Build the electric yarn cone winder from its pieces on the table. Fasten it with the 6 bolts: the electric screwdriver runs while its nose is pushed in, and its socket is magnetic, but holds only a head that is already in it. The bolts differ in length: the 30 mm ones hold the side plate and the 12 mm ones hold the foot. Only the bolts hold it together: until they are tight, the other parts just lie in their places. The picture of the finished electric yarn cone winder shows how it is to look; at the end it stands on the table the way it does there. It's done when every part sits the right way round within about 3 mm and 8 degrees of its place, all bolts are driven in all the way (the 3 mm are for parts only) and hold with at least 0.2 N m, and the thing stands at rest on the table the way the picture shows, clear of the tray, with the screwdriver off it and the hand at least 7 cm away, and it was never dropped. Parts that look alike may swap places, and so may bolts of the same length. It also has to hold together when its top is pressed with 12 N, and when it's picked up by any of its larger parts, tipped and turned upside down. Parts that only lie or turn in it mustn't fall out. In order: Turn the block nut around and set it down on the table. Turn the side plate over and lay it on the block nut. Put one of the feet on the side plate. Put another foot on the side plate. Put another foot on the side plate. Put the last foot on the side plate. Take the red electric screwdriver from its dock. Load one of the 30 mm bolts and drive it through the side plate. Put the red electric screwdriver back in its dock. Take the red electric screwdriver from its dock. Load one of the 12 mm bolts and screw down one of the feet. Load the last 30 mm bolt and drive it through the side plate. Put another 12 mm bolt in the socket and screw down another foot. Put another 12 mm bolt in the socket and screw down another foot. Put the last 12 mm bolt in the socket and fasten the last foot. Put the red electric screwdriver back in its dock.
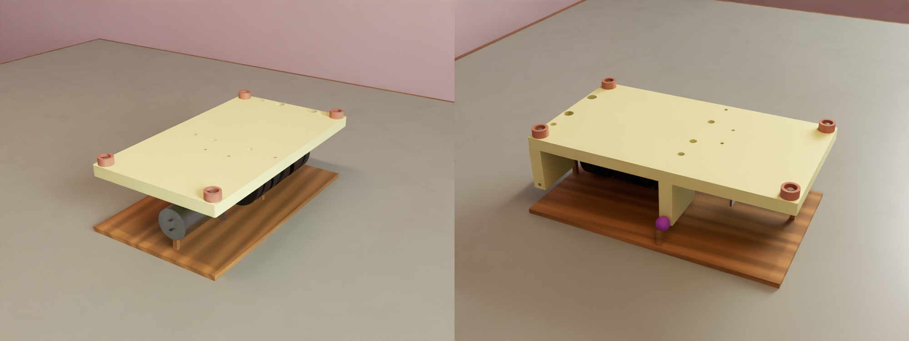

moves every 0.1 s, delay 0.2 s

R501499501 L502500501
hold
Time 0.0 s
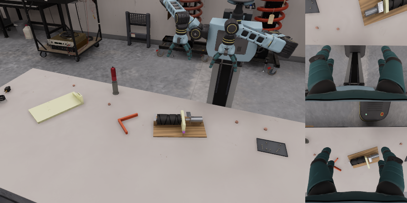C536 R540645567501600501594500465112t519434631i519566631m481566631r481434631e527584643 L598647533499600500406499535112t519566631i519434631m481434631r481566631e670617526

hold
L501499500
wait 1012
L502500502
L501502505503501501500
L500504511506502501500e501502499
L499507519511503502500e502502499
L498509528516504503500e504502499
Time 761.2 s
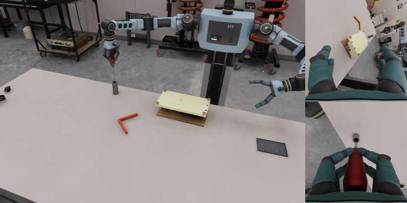C536 R432664595500600499429499430007t519487628i519511628m481512628r481487628e492621643 L633668496411542516473421555112t518566631i519434631m481434631r481566631e722639552

Ri501490495m501489495r501513494
Ri501490495m501489495r501513494
Ri501491495m501489495r501514494
Ri501491495m501489495r501514494
Ri501490496m501489495r501513494
Ri501490496m501489495r501513494
Ri501490496m501489495r501513494 B500506496
Ri501490495m501489495r501514494 B499520486
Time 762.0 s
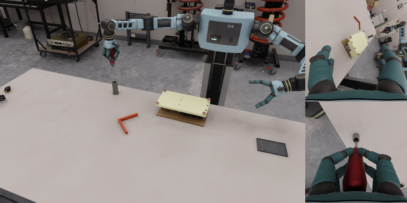C536 R432664595500600499429500430007t519487628i519511628m481512628r481487628e492621642 L633668496411542516473421555112t518566631i519434631m481434631r481566631e722639552

Ri501490495m501489495r501514494 B499535475
Ri501490495m501489495r501513494 B499544469
Ri501490496m502489495r501513494 L507501499500500501500 B498545468
Ri502490496m502489495r501514494 B498537473
Ri502490496m502489495r502514494 B499523484
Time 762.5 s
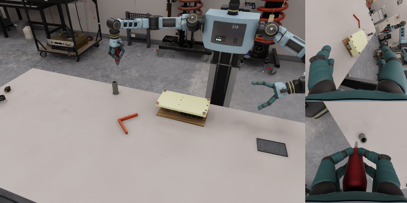C536 R445663604500600499424500435007t519487628i519511628m481512628r481487629e511621648 L638668490412542523477421557112t518566631i519434631m481434631r481566631e732639538

Ri502490495m502489495r502514494 B499511492
Ri502490495m502489495r502514494 B498515489
Ri502490495m502489495r502513494 B496529479
Ri502490495m502489495r502513493 B494542471
Ri502490495m502489495r502513493 B493546469
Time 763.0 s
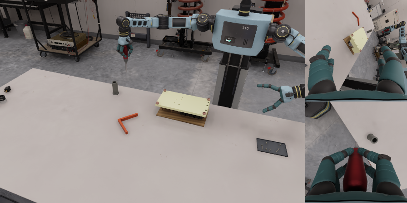C536 R454665613501600499420500440007t519487628i519511628m481512628r481487629e524621651 L639667486414542528481422559112t518566631i519434631m481434631r481566631e738639528

Ri502490495m502489495r502514493 B494541472
Ri502490495m502489495r502513494 B496528480
Ri502490495m502490495r502513494 B498513490
Ri502490495m502490495r502513494 B497512491
Ri502490495m502490495r502513494 L496498504 B493523482
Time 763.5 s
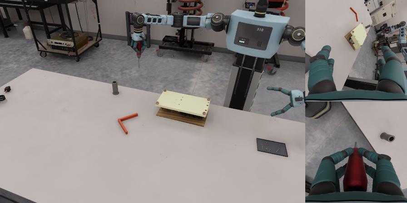C536 R477662622499600499415499448007t519487628i519511628m481512628r481487628e544622655 L649668479416541536487421560112t518566631i519434631m481434631r481566631e746639514

Ri502490495m502490495r502513494 B489537472
Ri502490495m502490495r502513494 B488545468
Ri502490495m502490495r502513494 B488543470
Ri502490495m502490496r502513494 B491532477
Ri502490495m502490496r502513494 B496516489
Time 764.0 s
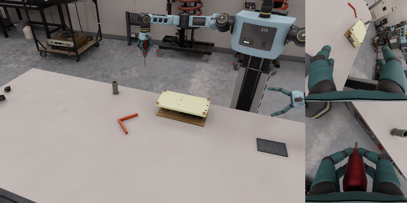C536 R494662634500600499410499456007t519487628i519511628m481512628r481487628e567621661 L653668476420541543492421561112t518566631i519434631m481434631r481566631e755639500

Rt499505498i502491495m502490496r502513494
Ri502490495m502490495r502513494
Ri502490495m502490495r502513494
Ri502490495m502490495r502513494
Ri502490495m502490495r502513494
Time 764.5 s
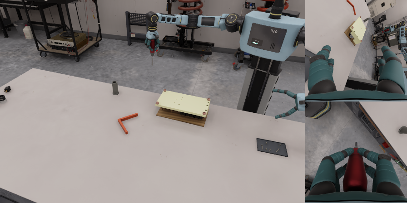C536 R498665637501600499409500458007t518487628i519511628m481512628r481487628e572621661 L652668475422542546494421561112t518566631i519434631m481434631r481566631e757639497

Ri502490496m502490496r502513494
Ri502490496m502490496r502513494
Ri502490496m502490496r502513494
Ri502490495m502490495r502513494
Ri502490495m502489495r502513494
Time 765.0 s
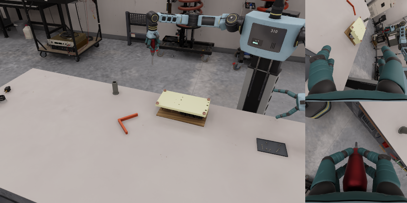C536 R499664637500600499409500458007t518487628i519511628m481512628r481487628e572621661 L654668474421542546494421561112t518566631i519434631m481434631r481566631e757639497

Ri502490495m502489495r502513494
Ri502490495m502490496r502513494
Ri502490495m502490496r502513494
Ri502490495m502490496r501513494
Ri501490495m502490495r501513494
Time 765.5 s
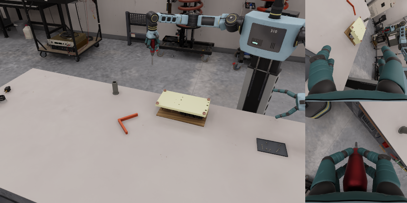C536 R499664637500600499409500458007t518487628i519511628m481512628r481487628e572621661 L654668475421542546494421561112t518566631i519434631m481434631r481566631e757639497

Ri501490495m501490495r501513494
Ri501490495m501490495r501513494
Ri501490495m501490496r501513494
Ri501490495m501490496r501513494
Ri501490495m501490496r501513494
Ri501490495m501490496r501513494
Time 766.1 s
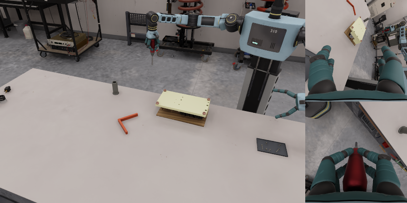C536 R499664637500600499409500458007t518487628i519511628m481512628r481487628e572621661 L654668475421542546494421561112t518566631i519434631m481434631r481566631e757639497

Ri501490495m501490496r501513494
Ri501490495m501490496r501513494
Ri501490495m501490495r501513494
Ri501490495m501490495r501513494
Ri501490495m501490495r501513494
Ri501490495m501490496r501513494
Ri501490495m501490496r501513494
Ri501490495m501490496r501513494
Ri501490495m501490496r501513494
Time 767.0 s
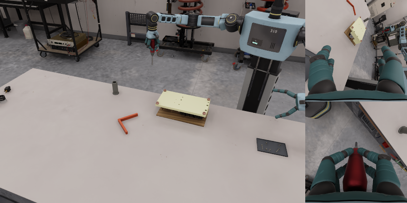C536 R499664637500600499409500458007t518487628i519511628m481512628r481487628e572621661 L654668475421542546494421561112t518566631i519434631m481434631r481566631e757639497

Ri501490495m501490496r501513494
Ri501490495m501490496r501513494
Ri501490495m501490495r501513494
Ri501490495m501490495r501513494 L501502500500499499500t500495500i500505500m500505500r500495500
Ri501490495m501490495r501513494 L500510498498495494500
Ri501490495m501490496r501513494 L498522495496489487500t500489500i500511500m500511500r500489500
Ri501490495m501490496r501513494 L496536492494482478500t500488500i500511500m500511500r500489500
Ri501490495m501490496r501513494 L495546489493477471500t500488500i500511500m500511500r500489500
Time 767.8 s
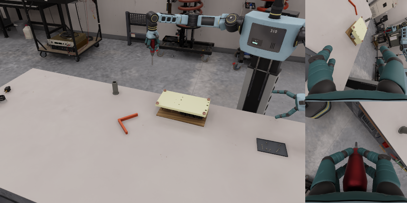C536 R499664637500600499409500458007t518487628i519511628m481512628r481487628e572621661 L653671474422547542487423562104t518560631i519440631m481440632r481561631e757638497

Ri501490495m501490496r501513494 L494552487491474468500t500489500i500511500m500510500r500489500
Ri501490495m501490496r501513494 L492556485490472467500t500489493i500511497m500510497r500489497
Rt500505498i501490495m501490496r501513494 L492558484490471466500t500488488i500511492m500510492r500489492
Ri501490495m501490496r501513494 L492559483489471466500t500483482i500513486m500512487r500487486
Ri501490495m501490495r501513494 L493560482489470465500t500486485i500515483m500516483r500485483
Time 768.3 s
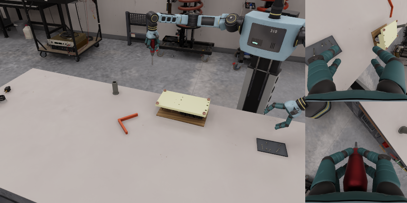C536 R499664637500600499409500458007t518487628i519511628m481512628r481487628e572621661 L650693468441580512438445556068t518541626i519456629m481456629r481544629e752639495

Ri501490495m501490496r501513494 L493559483488471466500t500490490i500513486m500514486r500487486
Ri501490495m501490496r501513494 L493556484489473468500t500492494i500510489m500510489r500490489
Ri501490495m501490496r501513494 L494551487490477472500t500491497i500509493m500508493r500491493
Ri501490495m501490496r501513494 L496545491492483479500t500490498i500508496m500508496r500492496
Ri501490495m501490496r501513495 L498538495494489486500t500487499i500510498m500509498r500490498
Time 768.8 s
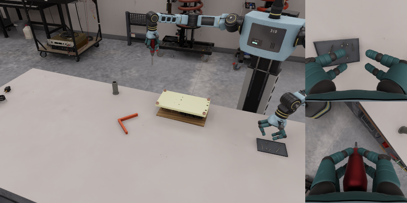C536 R499664637500600499409500458007t519487628i519511628m481512628r481487628e572621661 L648717461482597487406486530033t519523610i519474611m481474611r481526611e730649492

Ri501490495m501490496r501513495 L500529497t500495500i500512500m500510499r500488500
Ri501490495m501490495r501513494 L501520498t500495500i500511500m500511499r500489500
Ri501490495m501490496r501513494 L502512500t500497500i500505500m500505500r500495500
Ri501490495m501490496r501513494 Lt500497500i500504500m500505500r500496500
Ri501490495m501490496r501513494 Lt500499499i500502499m500502499r500498499
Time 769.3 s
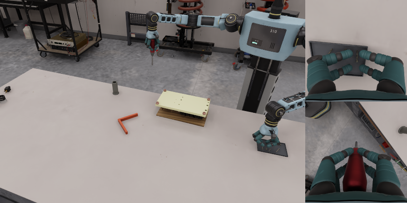C536 R499664637500600499409500458007t519487628i519510628m481512628r481487629e572621661 L648728459496598481402500521008t519512609i519488609m481487609r481512609e720654495

Ri501490495m501490495r501513494 Lt500497498i500506497m500505497r500494497
Ri501490495m501490495r501513494 Lt500500501i500501500m500502500r500499500
Ri501490495m501490495r501513494 Lt500500501
Ri501490495m501490496r501513494
Ri501490495m501490496r501513494
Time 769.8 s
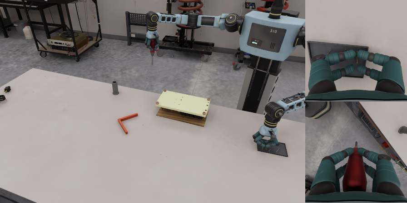C536 R499664637500600499409500458007t519487628i519510628m481511628r481487629e572621661 L648729459496598481402500521003t519510609i519491609m481490608r481509609e720654495

Ri501490495m501490496r501513494
Ri501490496m501490496r501513494
Ri501490496m501490496r501513494
Ri501490495m501490495r501513494
Ri501490495m501490495r501513494
Ri501490495m501490495r501513494
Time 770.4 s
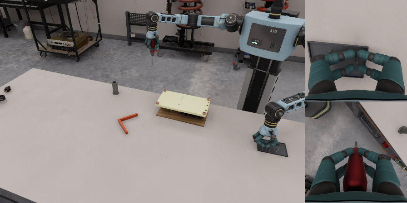C536 R499664637500600499409500458007t519487628i519511628m481512628r481487629e572621661 L648729459496598481402500521004t519510609i519490609m481490609r481510609e720654495

Ri501490495m501490496r501513494
Ri501490495m501490496r501513494
Ri501490495m501490496r501513494
Ri501490495m501490496r501513494
Ri501490495m501490495r501513493
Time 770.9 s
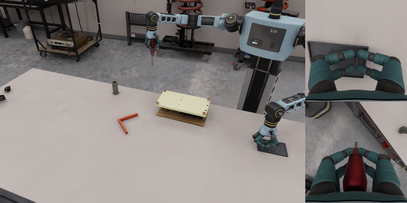C536 R499664637500600499409500458007t519487628i519510628m481512628r481487629e572621661 L648729459496598481402500521004t519510609i519490609m481490609r481510609e720654495

Ri501490495m501490495r501513493
Ri501490495m501490495r501513494
Ri501490495m501490496r501513494
Ri501490495m501490496r501513494
Ri501490495m501490496r501513494
Ri501490495m501490495r501513494
Ri501490495m501490495r501513494
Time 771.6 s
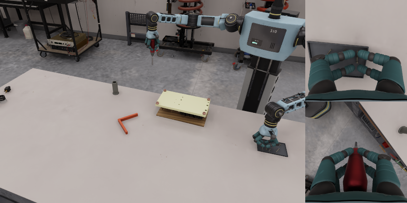C536 R499664637500600499409500458007t519487628i519510628m481511628r481487628e572621661 L648729459496598481402500521004t519510609i519490609m481490609r481510609e720654495

Ri501490495m501490495r501513494
Ri501490495m501490496r501513494
Ri501490495m501490496r501513494
Ri501490495m501490496r501513494
Ri501490495m501490495r501513494
Ri501490495m501490495r501513494
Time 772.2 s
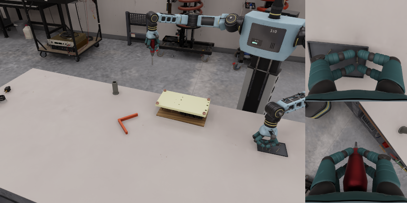C536 R499664637500600499409500458007t519487628i519510628m481511628r481487628e572621661 L648729459496598481402500521004t519510609i519490609m481490609r481510609e720654495

Ri501490495m501490495r501513494
Ri501490495m501490496r501513494
Ri501490495m501491496r501513494
Ri501490495m501491496r501513494
Ri501490495m501490496r501513494
Ri501490495m501490496r501513494
Ri501490495m501490496r501513494
Ri501490495m501490495r501513494
Ri501490495m501490495r501513494
Ri501490495m501490495r501513494
Ri501490495m501490496r501513494
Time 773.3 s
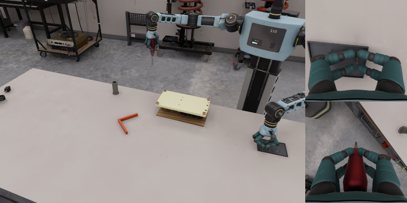C536 R499664637500600499409500458007t519487628i519510628m481511628r481487628e572621661 L648729459496598481402500521004t519510609i519490609m481490609r481510609e720654495

Ri501490495m501491496r501513494
Ri501490495m501491496r501513494
Ri501490495m501490496r501513494
Ri501490495m501490496r501513494
Ri501490495m501490496r501513494
Ri501490495m501490495r501513494
Ri501490495m501490495r501513494
Ri501490495m501490495r501513494
Ri501490495m501491496r501513494
Ri501490495m501491496r501513494
Ri501490495m501491496r501513494
Ri501490495m501491496r501513494
Ri501490495m501491496r501513494
Ri501490495m501491496r501513494
Ri501490495m501491496r501513494
Ri501490495m501491496r501513494
Ri501490495m501491496r501513494
Ri501490495m501491496r501513494
Ri501490495m501491496r501513494
Ri501490495m501491496r501513494
Ri501490495m501491496r501513494
Ri501490495m501491496r501513494
Ri501490495m501491496r501513494
Ri501490495m501491496r501513494
Ri501490495m502491496r501513494
Ri501490495m502491496r501513495
Ri501490495m502491496r501513495
Ri501490495m502491496r501513494
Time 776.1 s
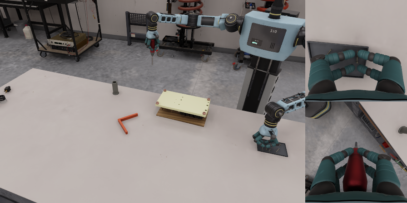C536 R499664637500600499409500458007t519487628i519510628m481511628r481487628e572621661 L648729459496598481402500521004t519510609i519490609m481490609r481510609e720654495

Ri501490495m502491496r502513494
Ri502490495m502491496r502513494
Ri502490495m502491496r502513494
Ri502490495m502491496r502513494
Ri502490495m502491496r502513494
Ri502490495m502491496r502513494
Ri502490495m502491496r502513494
Ri502490495m502491496r502513494
Ri502490495m502491496r502513494
Ri502490495m502491496r502513494
Ri502490495m502491496r502513494
Ri502490495m502491496r502513494
Ri502490495m502491496r502513494
Ri502490495m502491496r502513494
Ri502490495m502491496r502513494
Ri502490495m502491496r502513494
Ri502490495m502491496r502513494
Ri502490495m502491496r502513494
Ri502490495m502491496r502513494
Ri502490495m502491496r502513494
Ri502490495m502491496r502513494
Ri502490495m502491496r502513494
Ri502490495m502491496r502513494
Ri502490495m502491496r502514494
Ri502490495m502491496r502514494
Ri502490495m502491496r502514494
Ri502490495m502491496r502513494
Ri502490495m502491496r502513494
Ri502490495m502491496r502513494
Ri502490495m502491496r502513494
Ri502490495m502491496r502513493
Ri502490495m502491496r502513493
Ri502490495m502491496r502513494
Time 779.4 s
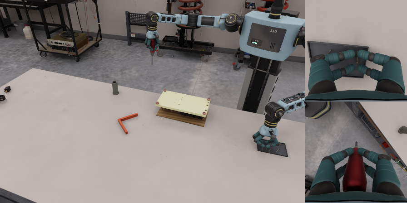C536 R499664637500600499409500458007t519487628i519510628m481511628r481487628e572621661 L648729459496598481402500521004t519510609i519490609m481490609r481510609e720654495

Ri502490495m502491496r502513494
Ri502490495m502491496r502513494
Ri502490495m502491496r502513494
Ri502490495m502491496r502513494
Ri502490495m502491496r502513494
Ri502490495m502491496r502513494
Ri502490495m502491496r502513494
Ri502490495m502491496r502513494
Ri502490495m502491496r502513494
Ri502490495m502491496r502513494
Ri502490495m502491496r502513494
Ri502490495m502491496r502513494
Ri502490495m502491496r502513494
Ri502490495m502491496r502513494
Ri502490495m502491496r502513494
Rt499505498i502490495m502491496r502513494
Ri502490495m502491496r502513494
Ri502490495m502491496r502513494
Ri502490495m502491496r502513494
Ri502490495m502491496r502513494
Ri502490495m502491496r502513494
Ri502490495m502491496r502513494
Ri502490495m502491496r502513494
Ri502490495m502491496r502513494
Ri502490495m502491496r502513494
Ri502490495m502491496r502513494
Ri502490495m502491496r502513494
Ri502490495m502491496r502513494
Ri502490495m502491496r502513494
Ri502490495m502491496r502513494
Ri502490495m502491496r502513494
Ri502490495m502491496r502513494
Ri502490495m502491496r502513494
Ri502490495m502491496r502513494
Ri502490495m502491496r502513494
Ri502490495m502491496r502513494
Ri502490495m502491496r502513494
Ri502490495m502491496r502513494
Ri502490495m502491496r502513494
Ri502490495m502491496r502513494
Ri502490495m502491496r502513494 L500501497
Ri501490495m502491496r501513494 L497504493e489498499
Ri501490495m502491496r501513494 L496507491500501500500
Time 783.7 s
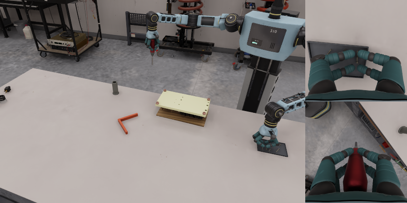C536 R499664637500600499409500458007t518487628i519510628m481512628r481487628e572621661 L648729459496598481402500521004t519510609i519490609m481490609r481510609e720654495

Ri501490495m502491496r501513494 L497509492
Ri501490495m501491496r501513494 L499510494500501500500
Ri501490495m501491496r501513494 L500510497
Ri501490495m501491496r501513494 L501507499
Ri501490495m501491496r501513494
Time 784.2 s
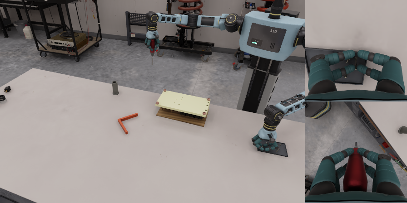C536 R499664637500600499409500458007t518487628i519510628m481512628r481487628e572621661 L646733456496598481402500522004t519510609i519490609m481490609r481510609e716654495

Ri501490495m501491496r501513494
Ri501490495m501491497r501513495
Ri501490495m501491497r501513495 Lr500501501
Ri501490495m501491496r501513494 Lm500499501
Ri501490495m501490496r501513494
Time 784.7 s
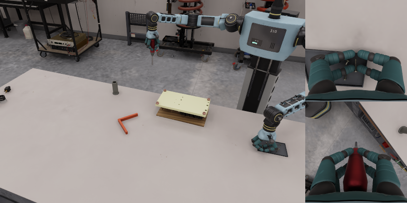C536 R499664637500600499409500458007t518487628i519510628m481512628r481487628e572621661 L646733456496598481402500522004t519510609i519490609m481490608r481510608e715654495

Ri501490495m501490496r501513494
Ri501490495m501490496r501513494
Ri501490495m501490496r501513494 Lr500502502
Ri501490495m501490496r501513494 Lm500499502
Ri501490495m501490496r501513494
Ri501490495m501490496r501513494
Ri501490495m501490496r501513494
Ri501490495m501490496r501513494 Lm500498502
Ri501490495m501490496r501513494 Lr500502502
Ri501490495m501490496r501513494
Ri501490495m501490495r501513494
Ri501490495m501490495r501513494
Ri501490495m501490495r501513494 Lr500503502
Rt500505498i501490495m501490496r501513494
Ri501490495m501490496r501513494
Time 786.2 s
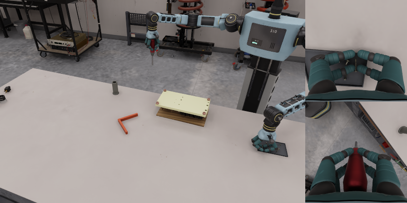C536 R499664637500600499409500458007t519487628i519510628m481512628r481487629e572621661 L646733456496598481402500522004t519510609i519490609m481490609r481510609e715654495

Ri501490495m501490496r501513494 Lm500497502
Ri501490495m501490496r501513494
Ri501490495m501490496r501513494 Lr500503503
Ri501490495m501490496r501513494
Ri501490495m501490496r501513494
Ri501490495m501490496r501513494 L502502500
Ri501490495m501490496r501513494 Lm500498503
Ri501490495m501490495r501513494 Lr500502503
Ri501490495m501490495r501513494
Ri501490495m501490495r501513494
Ri501490495m501491496r501513494
Ri501490495m501491496r501513494 Lm500498502
Ri501490495m501491496r501513494 Lt500495500i500505500m500504501r500496501
Ri501490495m501490496r501513494 L501503500m500505500r500495500
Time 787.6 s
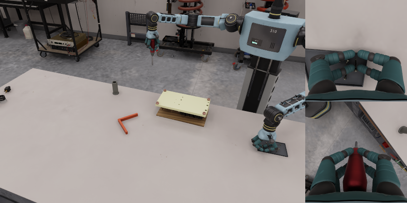C536 R499664637500600499409500458007t519487628i519510628m481511628r481487629e572621661 L646733456496598481402500522004t519510609i519490609m481490609r481510609e715654495

Ri501490495m501490496r501513494 L501504500t500495500i500505500m500505500r500495500
Ri501490495m501490496r501513494 Lt500499499i500502499m500502499r500498499
Ri501490495m501490495r501513493 Lt500497498i500504497m500503498r500497498
Ri501490495m501490495r501513493 Lt500497497i500505496m500503498r500497498
Ri501490495m501490495r501513493
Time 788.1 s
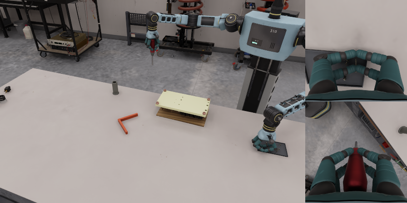C536 R499664637500600499409500458007t519487628i519510628m481512628r481487629e572621661 L646734456496598481402500522000t519506609i519494609m481494608r481505608e715655495

Ri501490495m501491496r501513494 Li500504497
Ri501490495m501491496r501513494 L502500501
Ri501490495m501491496r501513494
Ri501490495m501491496r501513494 L501499500
Ri501490495m501491496r501513494 L499499498
Ri501490495m501491496r501513494 L497499497
Ri501490495m501491496r501513494 Lt500500499i500501499m500500499r500500499
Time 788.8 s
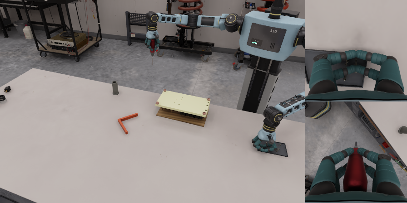C536 R499664637500600499409500458007t519487628i519510628m481511628r481487628e572621661 L646734456496598481402500522000t519506609i519494609m481495608r481505608e715654495

Ri501490495m501491496r501513494 Lt500503500i500498500m500497501r500503501
Ri501490495m501491496r501513494 Lt500504500i500496500m500495501r500505501
Ri501490495m501490496r501513494
Ri501490495m501490496r501513494
Ri501490495m501491496r501513494 Lm500498501r500502501
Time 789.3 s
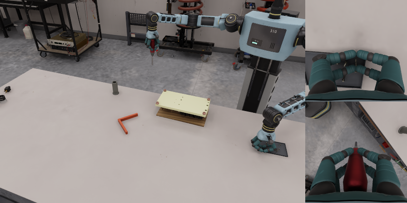C536 R499664637500600499409500458007t519487628i519510628m481511628r481487628e572621661 L645733455496598481402500522002t519509609i519491609m481491608r481508608e714654496

Ri501490495m501490496r501513494 Lm500498501r500502501
Ri501490495m501490495r501513494
Ri501490495m501490495r501513494 L501501500502500500500r500502501
Ri501490495m501490495r501513494 L501501499503500499500
Ri501490495m501491496r501513494 L501502499505500499500
Ri501490495m501491496r501513494 L501502499505500499500
Ri501490495m501491496r501513494 L501502500506500499500
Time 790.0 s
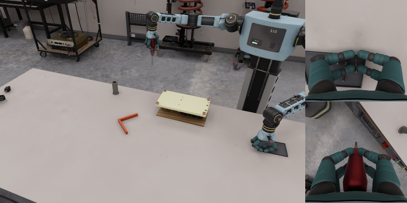C536 R499664637500600499409500458007t519487628i519510628m481511628r481487628e572621661 L645734455496599483402500522004t519510609i519490609m481490609r481510609e712654496

Ri501490495m501491496r501513494 L501503500506500499500
Ri501490495m501491496r501513494 L501503500507500498500m500499502r500502502
Ri501490495m501491496r501513494 L501503500506500498500
Ri501490495m501491496r501513494 L501503500505500499500
Ri501490495m501491496r501513494 L501502500504500499500
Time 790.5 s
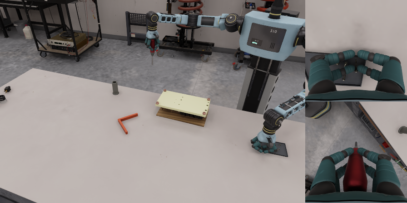C536 R499664637500600499409500458007t519487628i519510628m481511628r481487628e572621661 L645734455498600492402500522004t519510609i519490609m481490608r481510608e708654496

Ri501490495m501491496r501513494
Ri501490495m501491496r501513494 L501502500501500500500
Ri501490495m501491496r501513494
Ri501490495m501491496r501513494 Lr500501502
Ri501490495m501491496r501513494 Lm500499502r500501503
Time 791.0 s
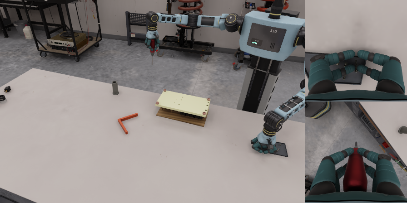C536 R499664637500600499409500458007t519487628i519510628m481511628r481487628e572621661 L645734455499600497402500522004t519510609i519490609m481490609r481510609e706653497

Ri501490495m501491496r501513494 Lm500499503
Ri501490495m501491496r501513494 Lr500502503
Ri501490495m501491496r501513494
Ri501490495m501491496r501513494
Ri501490495m502491496r501513494
Ri501490495m502491496r501513494
Ri501490495m502491496r501513494
Ri501490495m502491496r501513494 Lr500502502
Ri501490495m502491496r502513494 Lm500498501
Ri502490495m502491496r502513494
Ri502490495m502491496r502513494
Ri502490495m502491496r502513494
Ri502490495m502491496r502513494 L502502500
Ri502490495m502491496r502513494 Lm500499502r500503502
Ri502490495m502491496r502513494
Ri502490495m502491496r502513494
Ri502490495m502491496r502513494
Ri502490495m502491496r502513494
Ri502490495m502491496r502513494
Ri502490495m502491496r502513494
Ri502490495m502491496r502513494
Ri502490495m502491496r502513494
Ri502490495m502491496r502513494
Ri502490495m502491496r502513494
Ri502490495m502491496r502513494
Ri502490495m502491496r502513494 Lm500498502
Ri502490495m502491496r502513494
Ri502490495m502491496r502513494
Ri502490495m502491496r502513494
Ri502490495m502491496r502513494
Ri502490495m502491496r502513494
Ri502490495m502491496r502513494
Ri502490495m502491496r502513494
Ri502490495m502491496r502513494
Ri502490495m502491496r502513494
Ri502490495m502491496r502513494
Ri502490495m502491496r502513494 Lm500497502
Ri502490495m502491496r502513494
Ri502490495m502491496r502513494
Ri502490495m502491496r502513495 Lr500502503
Ri502490495m502491496r502513495
Ri502490495m502491496r502513494
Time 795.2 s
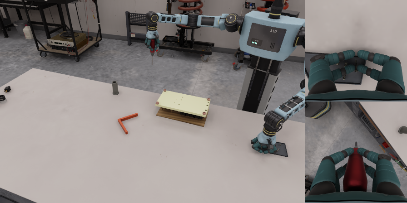C536 R499664637500600499409500458007t519487628i519510628m481511628r481487628e572621661 L645734455499600497402500522004t519510609i519490609m481490609r481510609e706653497

Ri502490495m502491496r502513494
Ri502490495m502491496r502513494
Ri502490495m502491496r502513494 Lm500498502
Ri502490495m502491496r502513494
Ri502490495m502491496r502513494
Ri502490495m502491496r502513494
Ri502490495m502491496r502513494
Ri502490495m502491496r502513494 Lr500503502
Ri502490495m502491496r502513494
Ri502490495m502491496r502513494
Ri502490495m502491496r502513494
Ri502490495m502491496r502513494 Lm500498502
Ri502490495m502491496r502513494 Lr500503503
Ri502490495m502491496r502513494
Ri502490495m502491496r502513494
Ri502490495m502491496r502513494
Ri502490495m502491496r502513494
Ri502490495m502491496r502513494
Ri502490495m502491496r502514493
Ri502490495m502491496r502514493
Ri502490495m502491496r502513493 Lm500499502
Ri502490495m502491496r502513494
